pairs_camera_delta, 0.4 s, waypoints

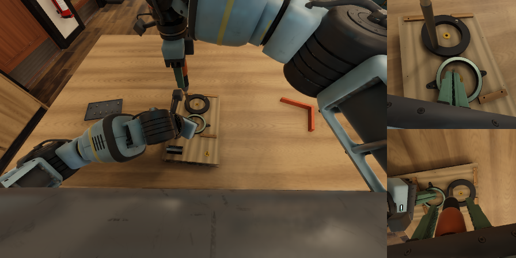R -37 -162 423, 8 51 86, 3 -86 50, 52. L -12 -26 509, 34 -11 93, 86 43 -26, 2. Base. Camera 471, 0 -51 -86

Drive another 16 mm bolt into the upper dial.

R: position x=+1 y=-2 z=+3 rotation rx=+4.2 ry=+24.3 rz=+40.8 | L: position x=-3 y=+7 z=+14 rotation rx=-1.5 ry=-1.3 rz=+0.3 grip=-2 | base forward=+0 left=+0 turn_left=+0.0
